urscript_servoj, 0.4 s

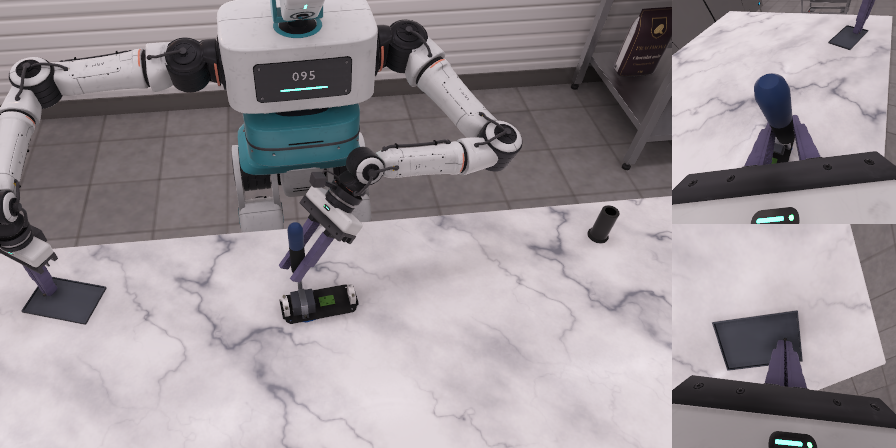R joints 64 91 -77 86 -89 78 32, 352 -598 776, -1 0 -100, -60 -80 0, 2. L joints 71 31 -79 117 56 -56 25, 458 -72 871, 36 -63 -69, -88 -47 -3, 30. Torso joints 276. Base. Camera 1164 -101 1821, -65 11 -76, 16 99 0
servoj([1.1160, 1.5877, -1.3363, 1.4952, -1.5449, 1.3593, 0.5526]) # right
rq_move(251) # right
servoj([1.2349, 0.5382, -1.3762, 2.0356, 0.9818, -0.9783, 0.4353]) # left
rq_move(195) # left
set_torso([0.276])
set_base([0.000, 0.000, 0.0000])

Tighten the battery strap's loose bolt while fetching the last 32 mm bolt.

servoj([1.1161, 1.5897, -1.3363, 1.4965, -1.5440, 1.3589, 0.5523]) # right
rq_move(255) # right
servoj([1.2719, 0.5341, -1.3467, 2.0620, 1.0235, -1.0186, 0.4546]) # left
rq_move(255) # left
set_base([0.000, 0.000, 0.0001])
